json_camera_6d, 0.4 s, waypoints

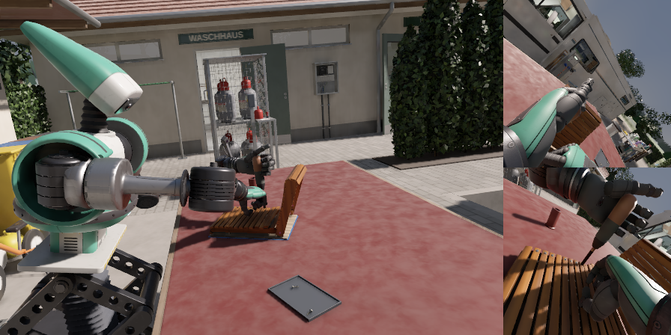R 10 158 1218, 21 84 50, 58 -52 63, 0, tips 18 35 106, 18 58 108, 6 43 74, -10 40 66, -21 39 59. L 29 -12 1195, 20 17 -96, -96 21 -17, 0, tips 65 -95 80, 23 -63 94, 5 -64 99, -12 -60 94, -30 -54 80. Base. Camera 481, -9 -97 -22
{"right": {"position": [0.010, 0.158, 1.218], "rotation": [-0.789, -0.156, 0.594, 0.577, -0.520, 0.630], "gripper": 0.000, "thumb": [0.018, 0.035, 0.106], "index": [0.018, 0.058, 0.108], "middle": [0.006, 0.043, 0.074], "ring": [-0.010, 0.040, 0.066], "little": [-0.021, 0.039, 0.059]}, "left": {"position": [0.029, -0.012, 1.195], "rotation": [-0.172, -0.963, -0.207, -0.964, 0.208, -0.166], "gripper": 0.000, "thumb": [0.065, -0.095, 0.080], "index": [0.023, -0.063, 0.094], "middle": [0.005, -0.064, 0.099], "ring": [-0.012, -0.060, 0.094], "little": [-0.030, -0.054, 0.080]}, "base": [0.000, 0.000, 0.000]}

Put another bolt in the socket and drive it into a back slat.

{"right": {"position": [0.010, 0.158, 1.219], "rotation": [-0.789, -0.156, 0.594, 0.577, -0.520, 0.630], "gripper": 0.000, "thumb": [0.017, 0.035, 0.107], "index": [0.018, 0.058, 0.108], "middle": [0.006, 0.043, 0.074], "ring": [-0.010, 0.040, 0.065], "little": [-0.021, 0.039, 0.059]}, "left": {"position": [0.030, -0.011, 1.194], "rotation": [-0.173, -0.964, -0.201, -0.964, 0.207, -0.167], "gripper": 0.000, "thumb": [0.064, -0.096, 0.079], "index": [0.023, -0.063, 0.094], "middle": [0.005, -0.065, 0.099], "ring": [-0.012, -0.060, 0.094], "little": [-0.030, -0.054, 0.080]}, "base": [0.000, 0.000, 0.000]}
